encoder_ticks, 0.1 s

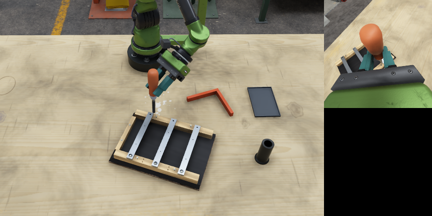R joints -22 8 14 129 -89 78 -70, 353 33 187, 50 -65 -57, -79 -61 0, 29. Camera 1101 52 983, -64 1 -77, 1 100 0
1794,2138,2207,3521,1034,2931,1251,29

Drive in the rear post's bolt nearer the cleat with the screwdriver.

1794,2139,2207,3522,1032,2931,1255,0
